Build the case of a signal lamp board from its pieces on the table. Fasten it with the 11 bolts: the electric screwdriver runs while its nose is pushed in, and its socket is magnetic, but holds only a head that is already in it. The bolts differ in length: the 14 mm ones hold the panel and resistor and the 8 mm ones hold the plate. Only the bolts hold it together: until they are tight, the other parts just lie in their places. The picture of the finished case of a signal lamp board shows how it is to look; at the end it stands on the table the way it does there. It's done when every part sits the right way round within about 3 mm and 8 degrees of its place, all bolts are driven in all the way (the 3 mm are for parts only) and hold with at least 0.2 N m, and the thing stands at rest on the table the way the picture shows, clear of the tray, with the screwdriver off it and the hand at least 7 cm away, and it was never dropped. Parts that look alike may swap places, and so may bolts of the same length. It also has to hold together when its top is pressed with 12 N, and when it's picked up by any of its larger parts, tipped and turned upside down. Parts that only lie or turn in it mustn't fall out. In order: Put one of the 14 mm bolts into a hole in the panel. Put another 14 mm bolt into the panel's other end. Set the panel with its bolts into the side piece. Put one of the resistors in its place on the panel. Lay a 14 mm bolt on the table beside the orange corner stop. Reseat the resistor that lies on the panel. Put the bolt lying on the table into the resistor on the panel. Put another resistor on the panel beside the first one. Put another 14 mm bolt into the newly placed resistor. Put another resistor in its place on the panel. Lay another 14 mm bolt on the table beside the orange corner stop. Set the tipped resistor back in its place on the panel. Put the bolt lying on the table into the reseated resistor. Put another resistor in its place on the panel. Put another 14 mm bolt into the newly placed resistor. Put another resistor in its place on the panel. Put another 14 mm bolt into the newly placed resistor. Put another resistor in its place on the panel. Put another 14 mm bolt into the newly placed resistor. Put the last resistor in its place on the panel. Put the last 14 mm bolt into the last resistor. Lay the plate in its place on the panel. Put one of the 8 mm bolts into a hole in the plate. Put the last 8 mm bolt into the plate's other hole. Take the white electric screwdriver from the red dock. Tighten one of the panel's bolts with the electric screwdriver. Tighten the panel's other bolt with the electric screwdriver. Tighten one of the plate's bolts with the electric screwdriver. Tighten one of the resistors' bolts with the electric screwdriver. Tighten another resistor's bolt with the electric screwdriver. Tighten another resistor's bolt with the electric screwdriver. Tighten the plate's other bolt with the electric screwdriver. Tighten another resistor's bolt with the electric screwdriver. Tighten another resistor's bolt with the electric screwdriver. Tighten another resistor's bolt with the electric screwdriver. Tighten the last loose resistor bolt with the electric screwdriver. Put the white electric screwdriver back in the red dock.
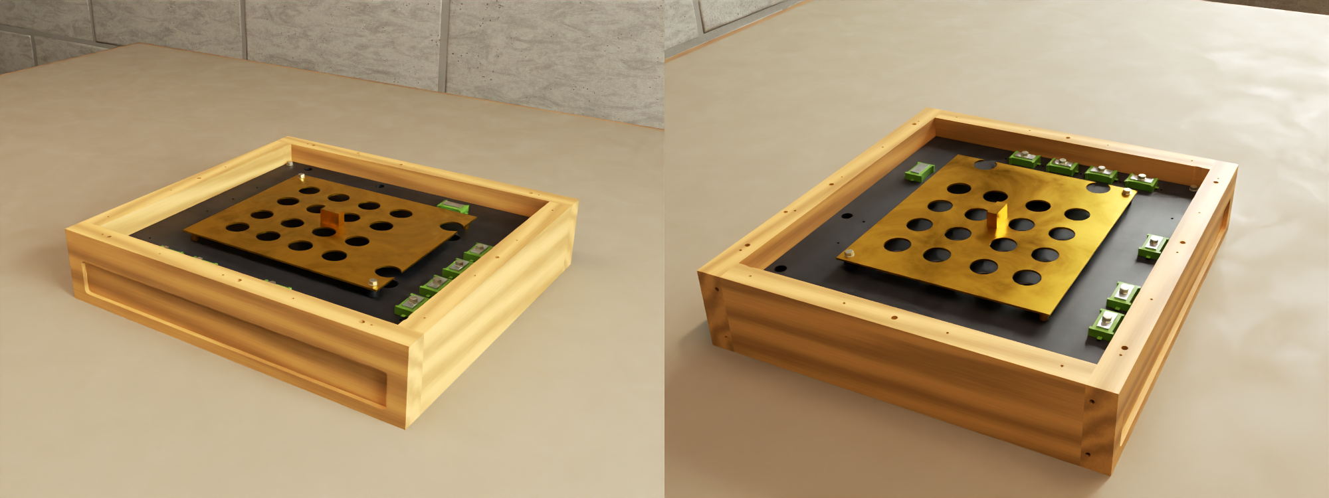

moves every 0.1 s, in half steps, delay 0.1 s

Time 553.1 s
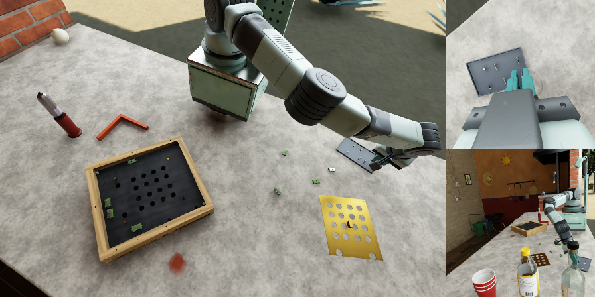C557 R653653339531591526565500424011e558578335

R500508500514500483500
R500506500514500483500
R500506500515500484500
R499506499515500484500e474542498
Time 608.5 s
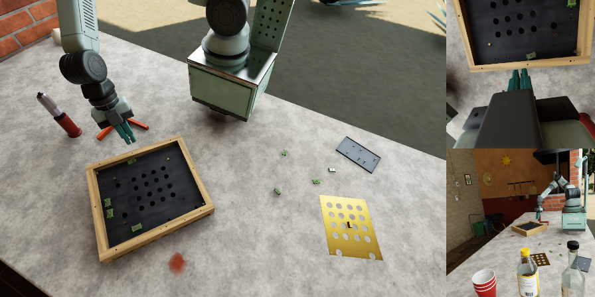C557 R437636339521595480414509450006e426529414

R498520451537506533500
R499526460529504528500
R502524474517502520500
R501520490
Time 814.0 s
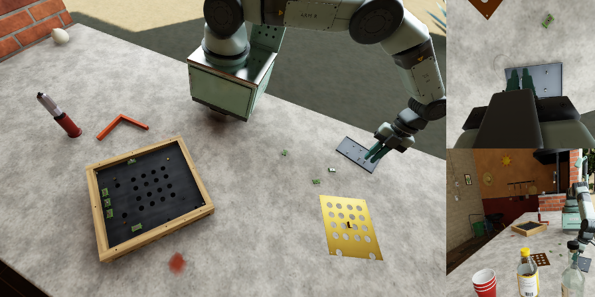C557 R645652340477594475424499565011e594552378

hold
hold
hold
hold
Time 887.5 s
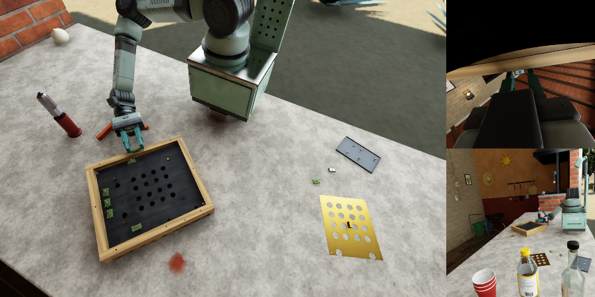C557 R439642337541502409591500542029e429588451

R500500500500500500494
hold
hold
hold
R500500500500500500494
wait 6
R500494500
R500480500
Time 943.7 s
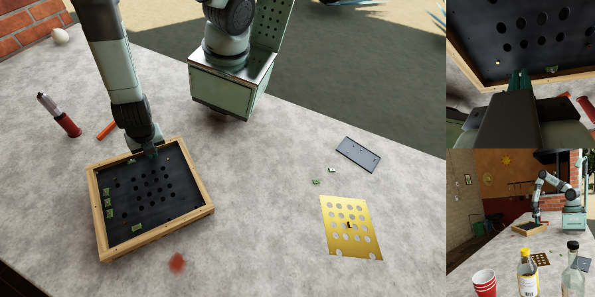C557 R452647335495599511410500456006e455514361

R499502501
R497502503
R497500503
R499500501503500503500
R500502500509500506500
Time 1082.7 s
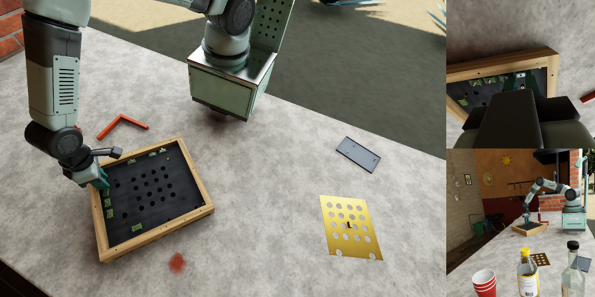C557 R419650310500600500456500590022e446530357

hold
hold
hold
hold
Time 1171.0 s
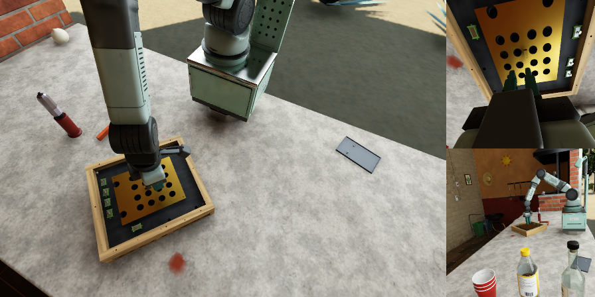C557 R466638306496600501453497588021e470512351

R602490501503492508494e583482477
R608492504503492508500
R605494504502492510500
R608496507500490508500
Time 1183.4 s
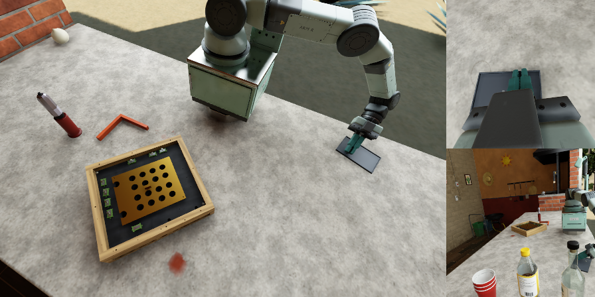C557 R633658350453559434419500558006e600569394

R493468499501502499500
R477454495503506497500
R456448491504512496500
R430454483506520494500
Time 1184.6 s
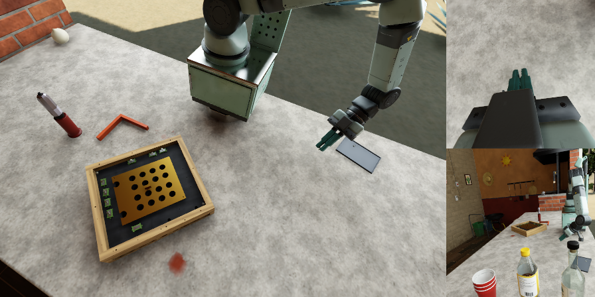C557 R590639341443573462447503585006e583527374

R395492482505530489500e473456505
R396494481504528487500e476464505
R396492481504528487500e477468500
R401492482503528489500
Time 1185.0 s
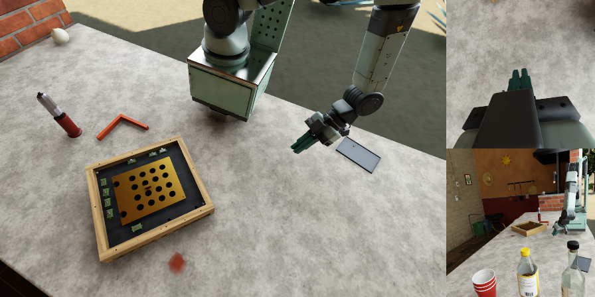C557 R566638337443579478468504595006e576517374

R402492483501528487500
R398494485501530487500
R398496485501530487500
R402496483501528487500
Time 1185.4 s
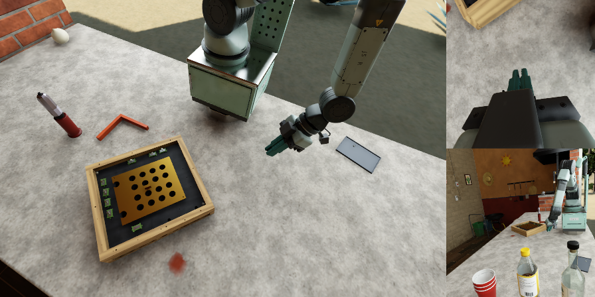C557 R544636333448585491490504599006e567510367

R401496485498528487500
R399496486498530487500
R402498486498530487500
R401500485498530487500
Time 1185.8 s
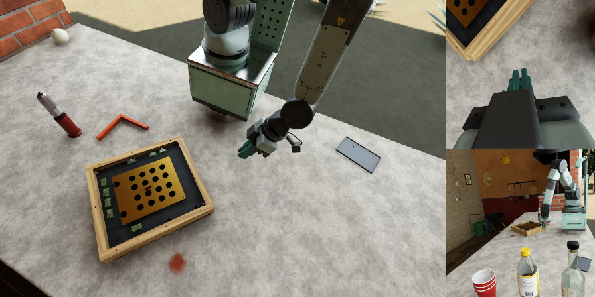C557 R522635330456590502513504599006e551506357

R398500485496528487500
R398500485496528487500
R402502486496528487500
R401502485496530487500
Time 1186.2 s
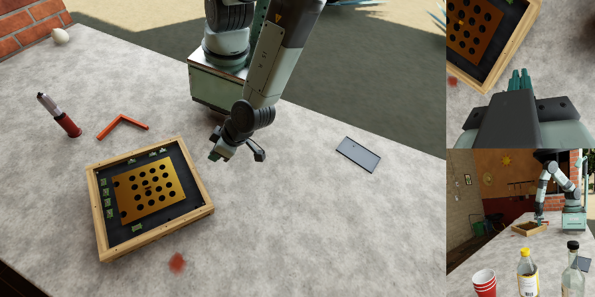C557 R499635327467594508535504594006e530504349

R399502486494530489500
R399502486494530489500e381502496
R401502485494528489500
R399502483491528489500
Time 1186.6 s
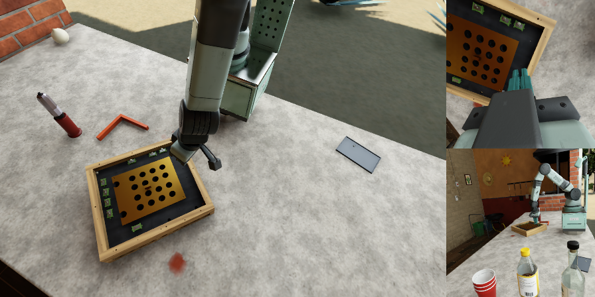C557 R477636324478597511556503583006e505504345

R398504485491530489500
R397508486491530489500
R399510486493528490500
R398510485491528492500
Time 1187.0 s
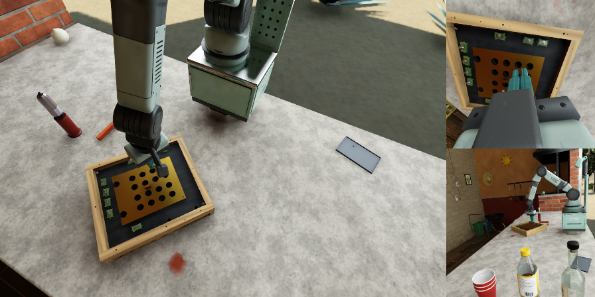C557 R454637320489599509573502568006e482507348

R399512486491528492500
R412516487491526492500
R429518490491520494500e438534518
R450516494494514497500
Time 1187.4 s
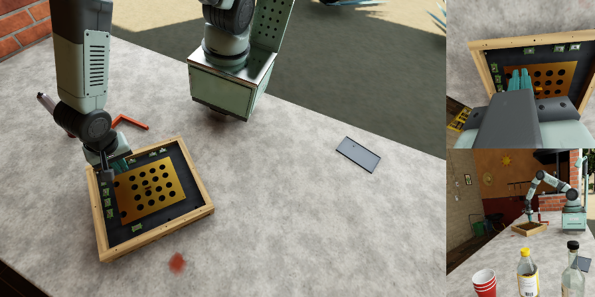C557 R433639317497600505586500551006e464515352

R472514495496508499500
R486510497
R493504499
hold
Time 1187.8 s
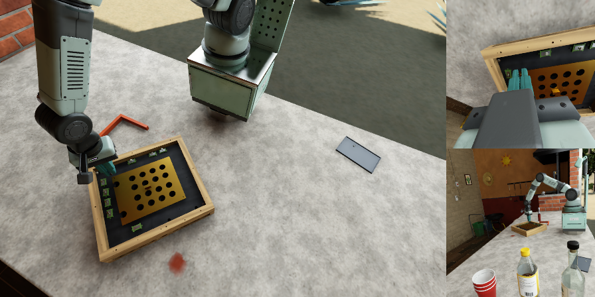C557 R425643317499600502590500545006e457519354

hold
hold
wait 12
R501504499
R501508499
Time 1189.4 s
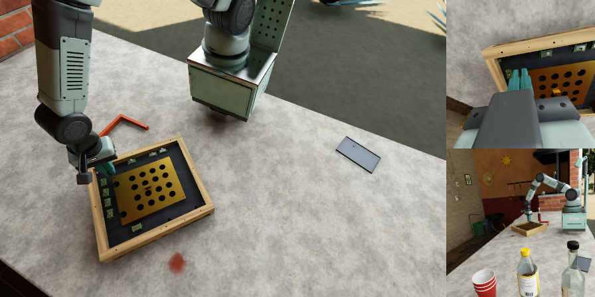C557 R425643316499600502589500545006e457519354

R501510499
R501510499
R500510497
R499508499
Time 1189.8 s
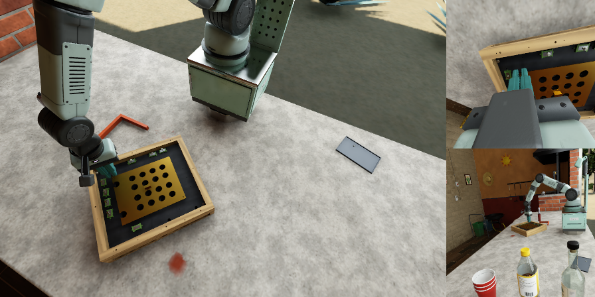C557 R425645316499600502589500545006e457521353

R500508500
R500508500
R500506500
R500504500
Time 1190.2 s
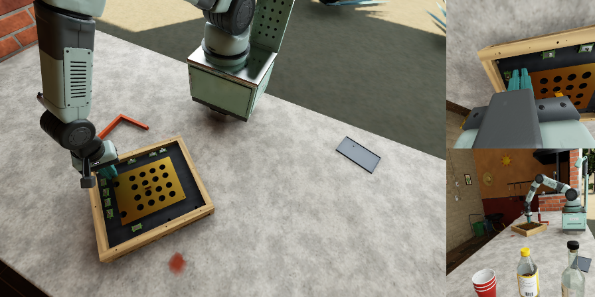C557 R425647316499600502589500545006e456522352

R500502500
R500502500
R501502499
hold
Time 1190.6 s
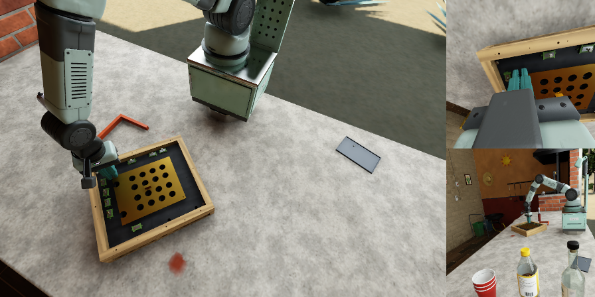C557 R425647316499600502589500545006e456523352

R500500497
R500500497
R501502499494502497500
R500502500487502493500
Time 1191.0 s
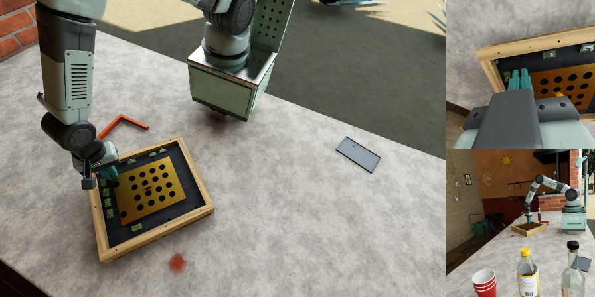C557 R425647315499600501590500545006e456523352

R500502500479500488500
R500502503473498485500
R499502501480500492500
R499500501491500497500
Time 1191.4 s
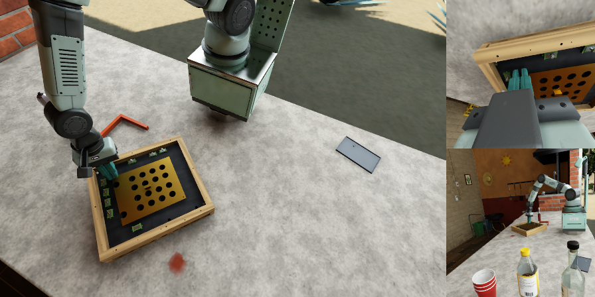C557 R425648316507599485590500544006e447523362

R500500500
R501502501
hold
hold
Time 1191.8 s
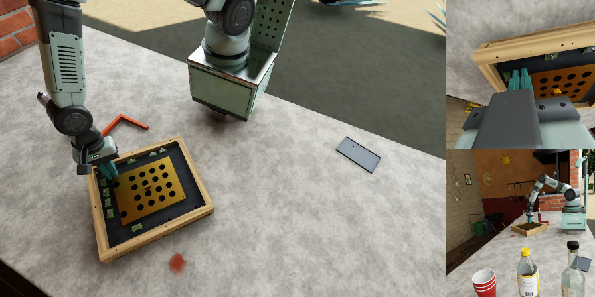C557 R425648316507598483590501544006e445523364

hold
hold
hold
R500502500
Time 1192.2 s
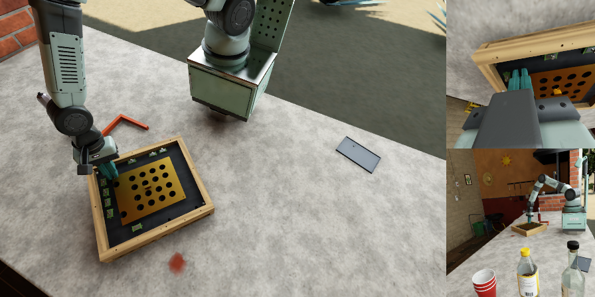C557 R425648316507598484590501544006e445523364

hold
R500500500
hold
hold
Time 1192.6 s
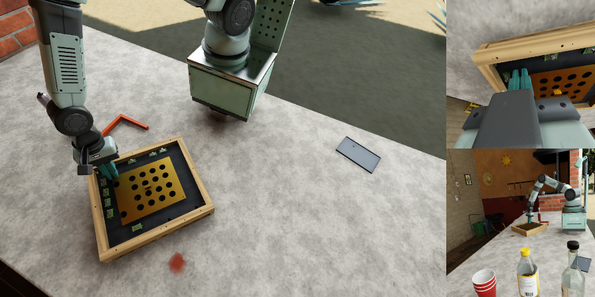C557 R425648316508598484590501544006e445523364

hold
hold
hold
hold
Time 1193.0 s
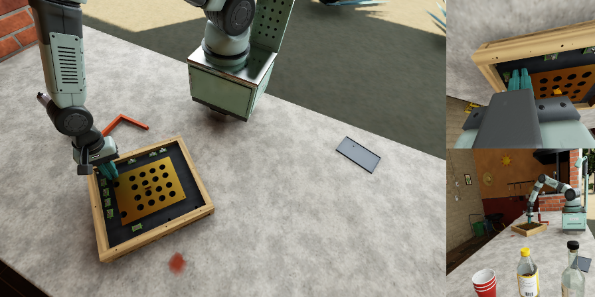C557 R425648316508598484590501544006e445523364

hold
hold
hold
hold
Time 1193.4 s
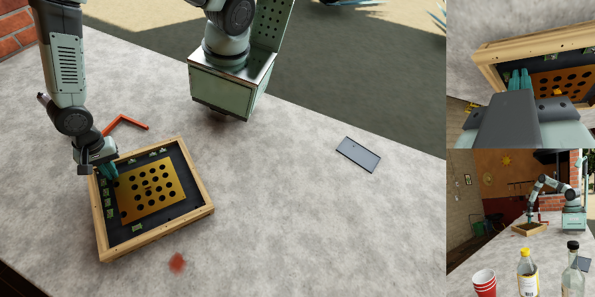C557 R425648316508598484590501544006e445523364

hold
hold
hold
hold
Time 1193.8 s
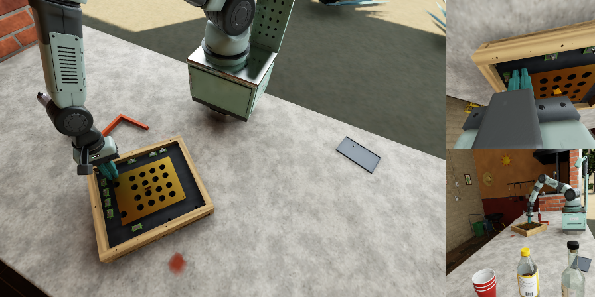C557 R425648316508598484590501544006e445523364

hold
hold
hold
hold
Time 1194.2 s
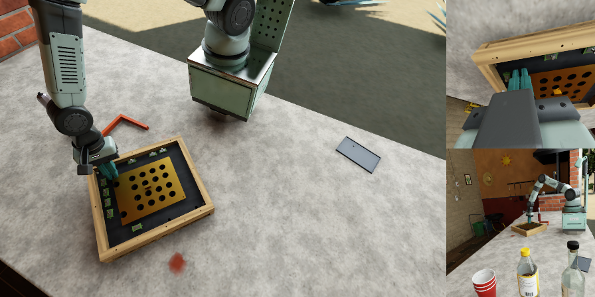C557 R425648316508598484590501544006e445523364

hold
hold
hold
hold
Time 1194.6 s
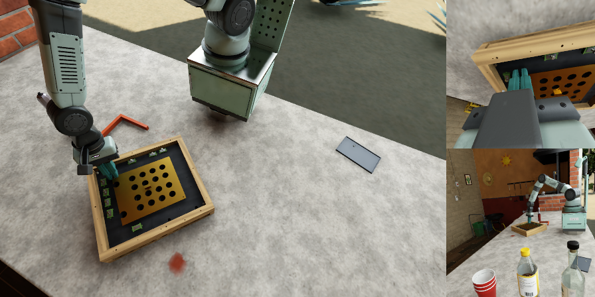C557 R425648316508598484590501544006e445523364

hold
hold
hold
hold
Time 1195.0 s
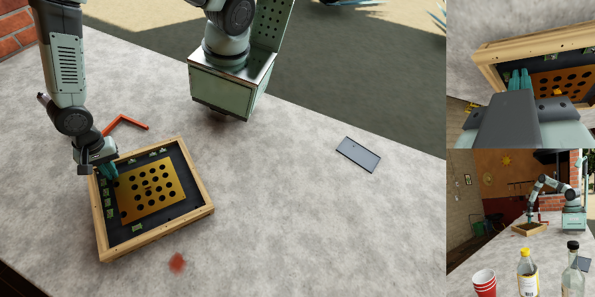C557 R425648316508598484590501544006e445523364

hold
hold
hold
hold
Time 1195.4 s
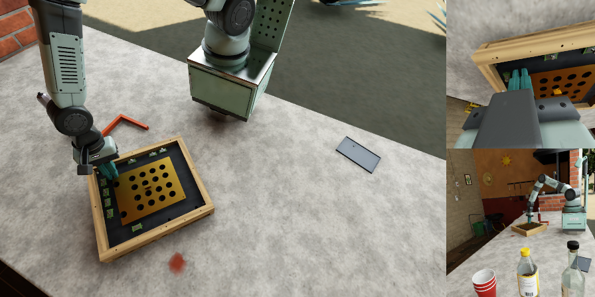C557 R425648316508598484590501544006e445523364

hold
hold
hold
hold
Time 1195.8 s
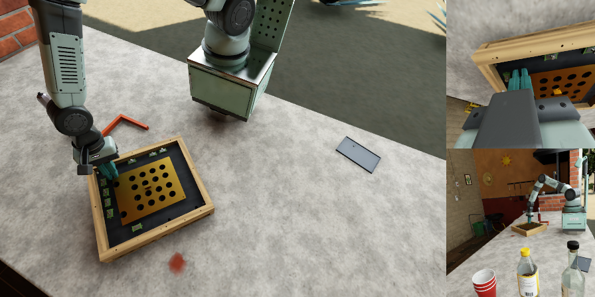C557 R425648316508598484590501544006e445523364

hold
hold
hold
hold
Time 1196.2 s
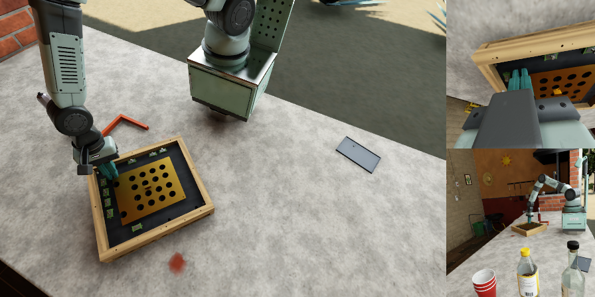C557 R425648316508598484590501544006e445523364

hold
hold
hold
hold
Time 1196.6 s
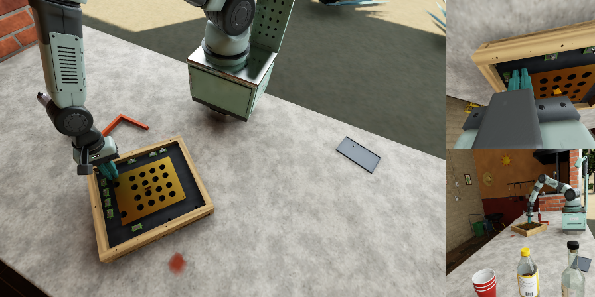C557 R425648316508598484590501544006e445523364

hold
hold
hold
hold
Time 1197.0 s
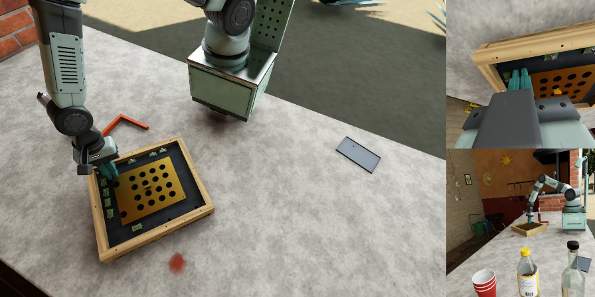C557 R425648316508598484590501544006e445523364

hold
hold
hold
hold
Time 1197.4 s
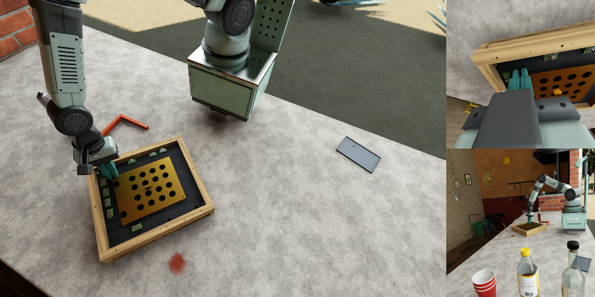C557 R425648316508598484590501544006e445523364

hold
hold
hold
hold
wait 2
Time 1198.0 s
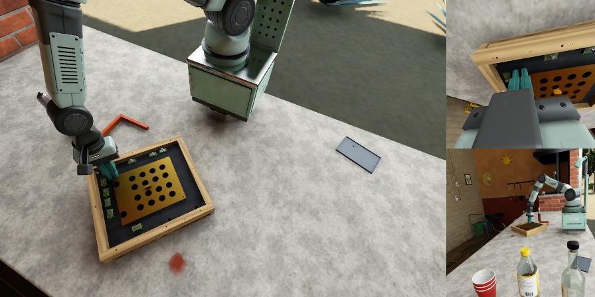C557 R425648316508598484590501544006e445523364

hold
hold
hold
hold
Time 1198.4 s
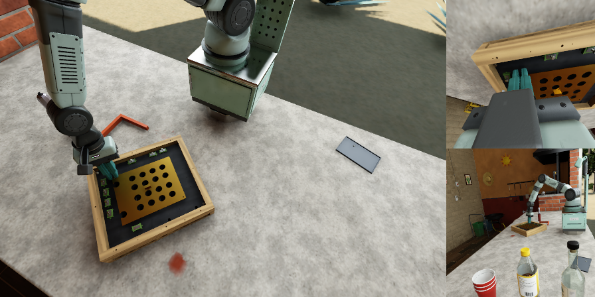C557 R425648316508598484590501544006e445523364

hold
hold
hold
hold
hold
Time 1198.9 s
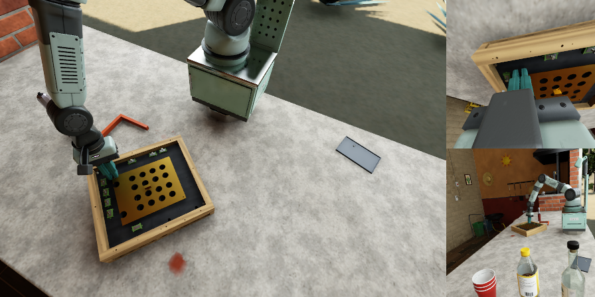C557 R425648316508598484590501544006e445523364

hold
hold
hold
hold
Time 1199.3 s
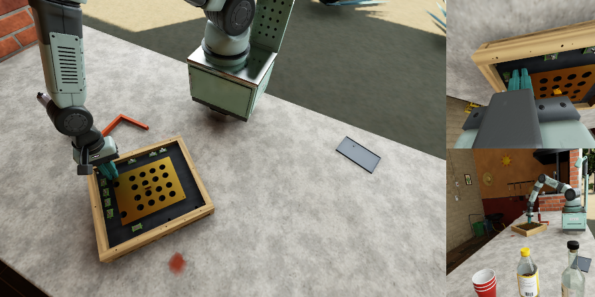C557 R425648316508598484590501544006e445523364

hold
hold
R500500500499500499514
R500500500499500499506
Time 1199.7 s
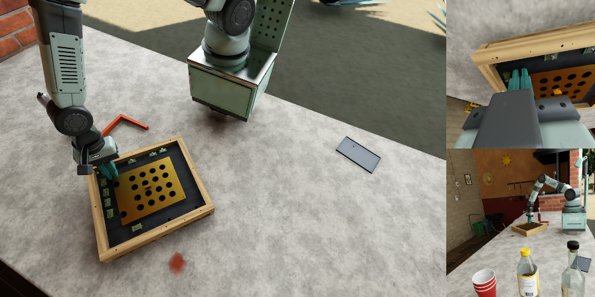C557 R425648316508598484590501544006e445523364

hold
hold
hold
hold
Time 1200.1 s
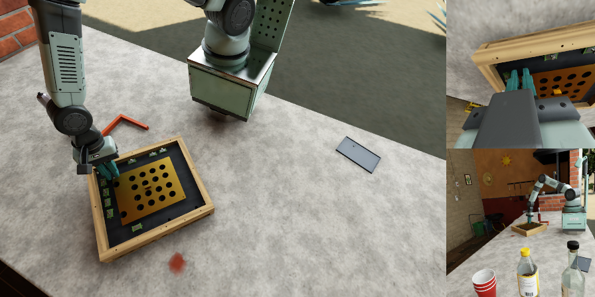C557 R425648316508598483590500544012e444523365

R499496501
R499486504
R503474506500498500500
R511462508500492500500
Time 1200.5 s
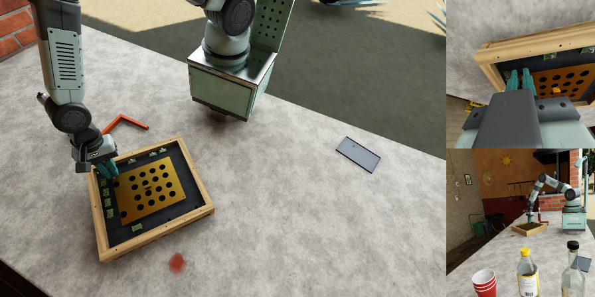C557 R425646316508598483590500545012e445522365

R530458509499480501500
R558466509494460503500
R581478508493446504500
R594484510493440504500e513474515
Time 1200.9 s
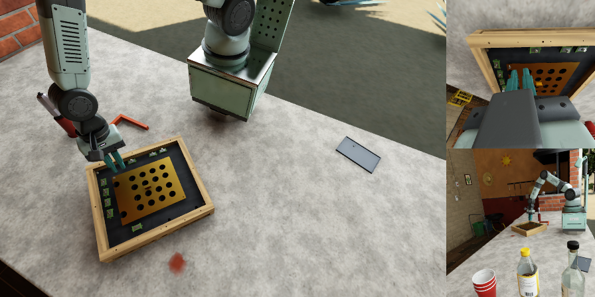C557 R435638318510598482577503563012e448514369

R595488508492440503500
R596490507492438503500
R596492507490438504500
R596494510492440503500
